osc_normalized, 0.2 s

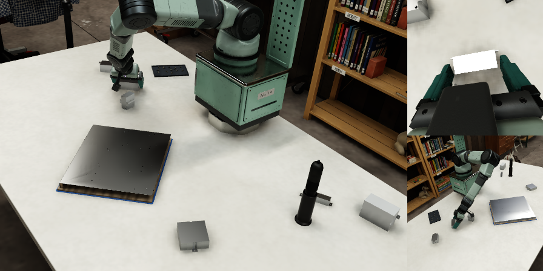R 210 -392 791, -39 -43 -82, -74 67 0, 89. Camera 1040 1032 1687, -54 -62 -57, -78 62 7

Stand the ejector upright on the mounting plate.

[-0.020, -0.013, -0.042, 0.000, 0.000, 0.000, -0.89]
